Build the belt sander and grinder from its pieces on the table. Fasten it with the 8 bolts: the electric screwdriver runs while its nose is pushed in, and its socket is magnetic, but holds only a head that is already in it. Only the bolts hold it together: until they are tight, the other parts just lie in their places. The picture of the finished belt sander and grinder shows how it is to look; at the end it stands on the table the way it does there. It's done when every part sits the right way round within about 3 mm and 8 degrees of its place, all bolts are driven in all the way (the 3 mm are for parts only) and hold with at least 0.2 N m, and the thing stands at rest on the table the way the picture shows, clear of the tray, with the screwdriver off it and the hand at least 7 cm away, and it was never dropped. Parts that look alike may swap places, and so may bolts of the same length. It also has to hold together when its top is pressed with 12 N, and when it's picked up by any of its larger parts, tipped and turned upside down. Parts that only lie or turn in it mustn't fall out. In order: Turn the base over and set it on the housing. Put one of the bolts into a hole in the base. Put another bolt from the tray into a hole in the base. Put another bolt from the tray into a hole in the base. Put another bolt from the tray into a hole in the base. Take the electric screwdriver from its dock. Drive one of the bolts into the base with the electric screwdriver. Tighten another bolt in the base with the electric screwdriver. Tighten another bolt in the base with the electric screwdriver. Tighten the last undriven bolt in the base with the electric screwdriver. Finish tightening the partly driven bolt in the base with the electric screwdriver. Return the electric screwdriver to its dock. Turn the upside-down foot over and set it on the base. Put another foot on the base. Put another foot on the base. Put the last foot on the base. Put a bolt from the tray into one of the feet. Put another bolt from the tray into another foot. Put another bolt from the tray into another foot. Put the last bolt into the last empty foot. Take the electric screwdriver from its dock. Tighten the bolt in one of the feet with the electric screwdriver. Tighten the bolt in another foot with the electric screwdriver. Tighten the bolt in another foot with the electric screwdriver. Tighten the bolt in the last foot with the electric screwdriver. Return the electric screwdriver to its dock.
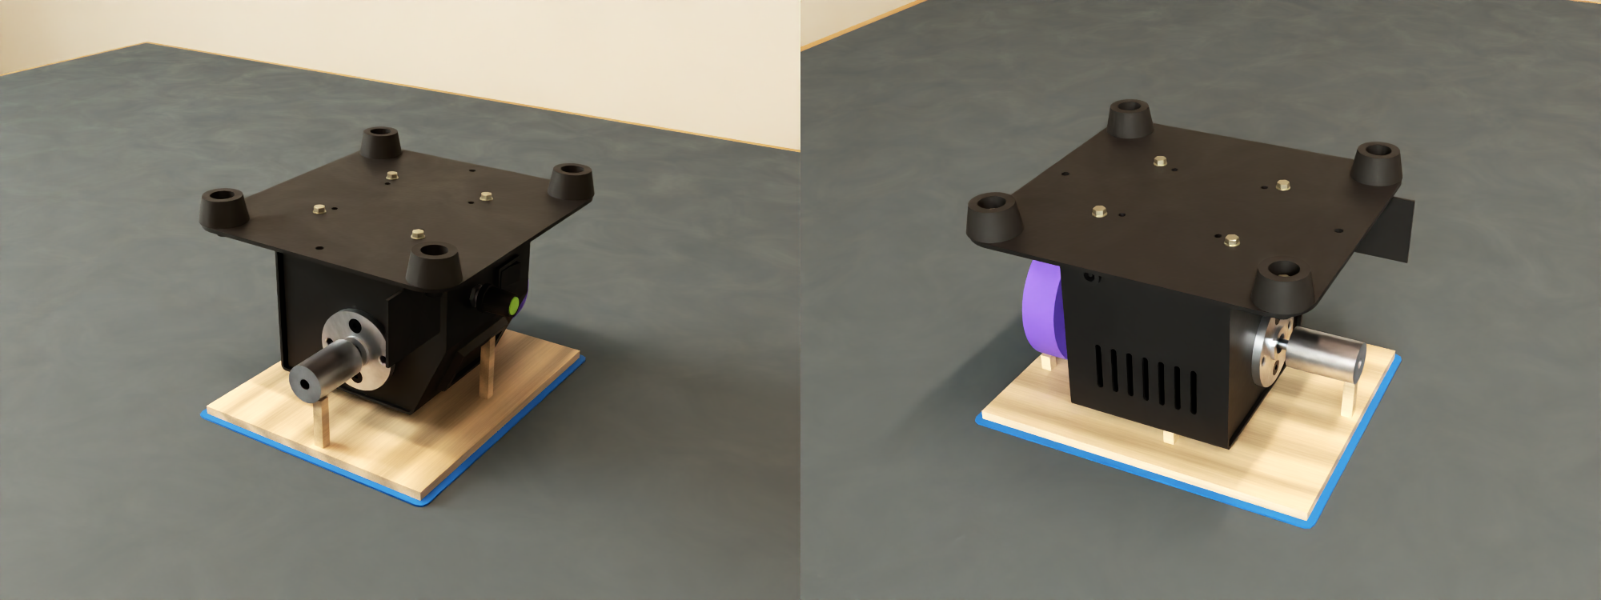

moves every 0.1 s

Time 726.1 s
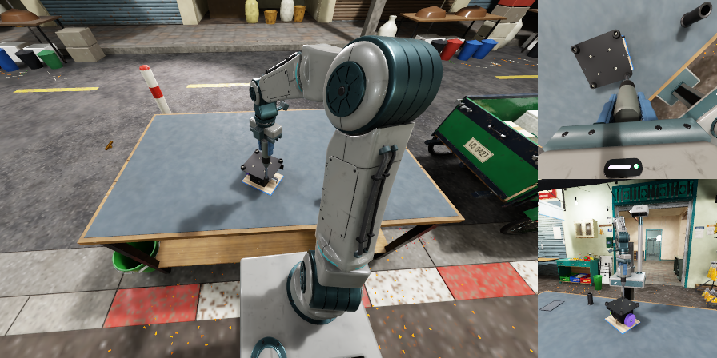C551 R497619380499600502574502433036e533525307

R502500500
R502501502
hold
hold
hold
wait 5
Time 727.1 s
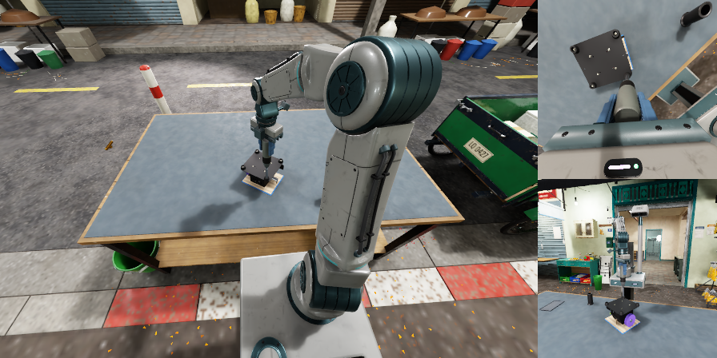C551 R498619381498600500574501433036e533525307

R501500500
R502499500
R503499500
R504499500
hold
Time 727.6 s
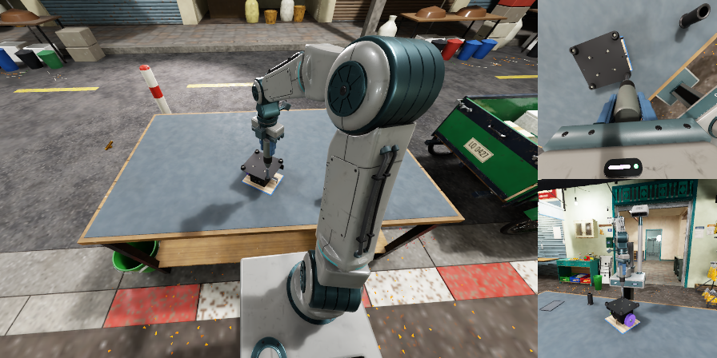C551 R499619381499600501574501433036e533525307

hold
R500499499
R499500499
hold
hold
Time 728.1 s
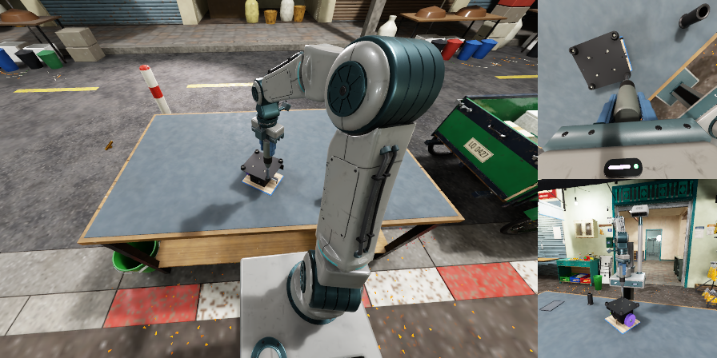C551 R499619380499600501574501433036e533525307

R500500500
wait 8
R500501500
R500503500
hold
R500503500
R500503500
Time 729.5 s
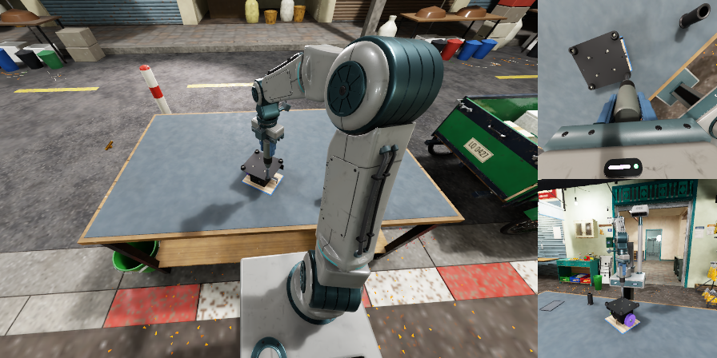C551 R499620380499600501574501433036e533525307

R500504500
hold
hold
R501503500
R501504500
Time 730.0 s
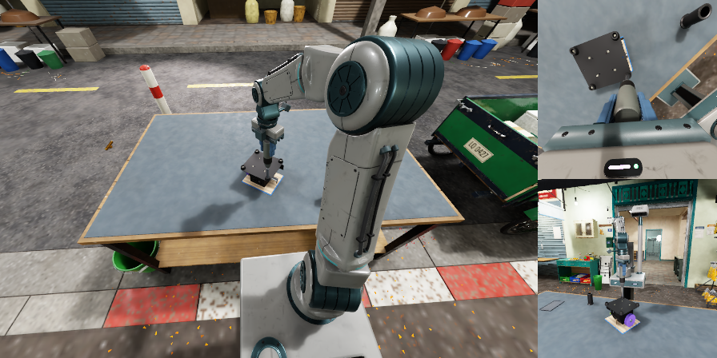C551 R499620381499600502574502433036e533525307

R500504499
hold
R500500501500500500500
hold
R500500500
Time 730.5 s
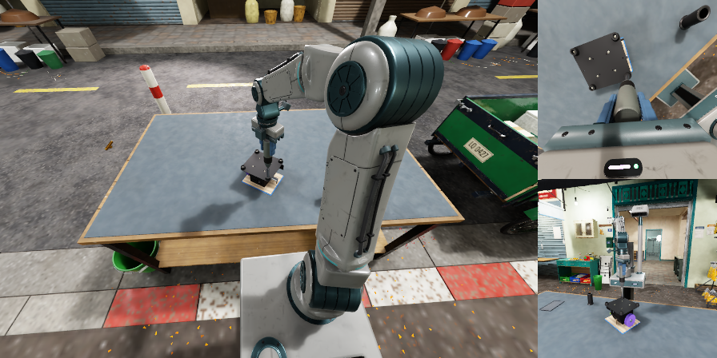C551 R499619381499600502574502433036e533525307

hold
hold
R500501500
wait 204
R500500500
hold
hold
R500500500
R501499500
hold
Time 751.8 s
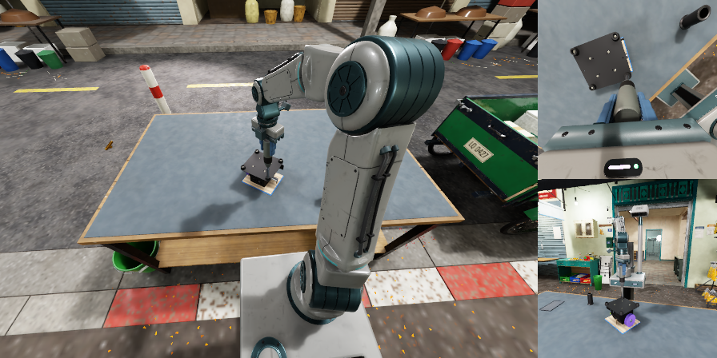C551 R499619381499600502574502433036e533525307

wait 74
R500498500
hold
hold
hold
R500498500
hold
hold
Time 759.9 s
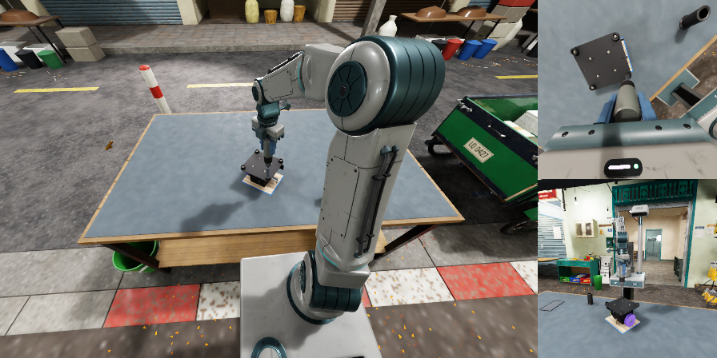C551 R499619381499600502574502433036e533525307

hold
hold
hold
hold
hold
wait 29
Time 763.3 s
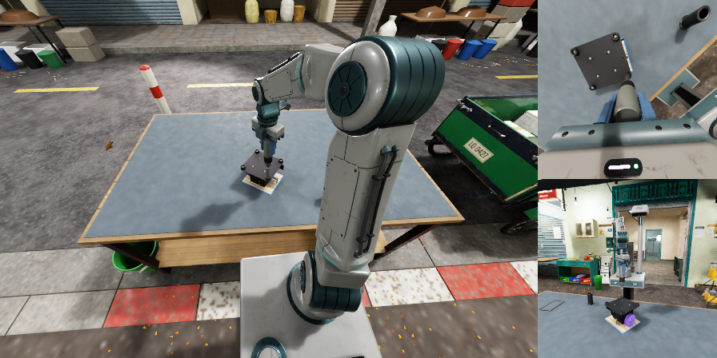C551 R499619381499600502574502433036e533525307

hold
hold
hold
hold
hold
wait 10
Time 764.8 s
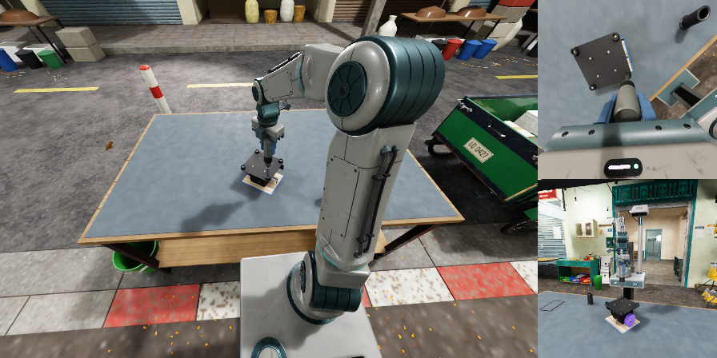C551 R499619381499600502574502433036e533525307

hold
hold
hold
hold
hold
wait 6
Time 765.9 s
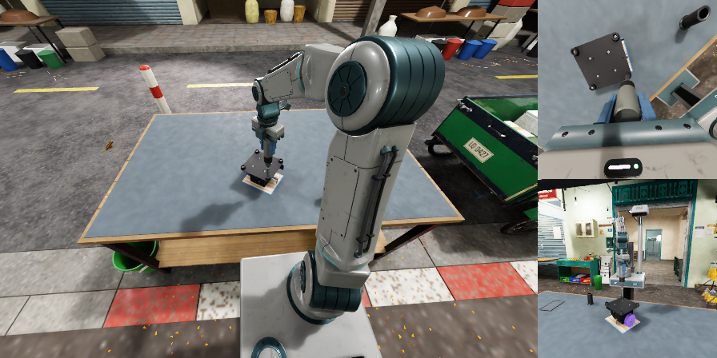C551 R499619381499600502574502433036e533525307

hold
hold
hold
hold
hold
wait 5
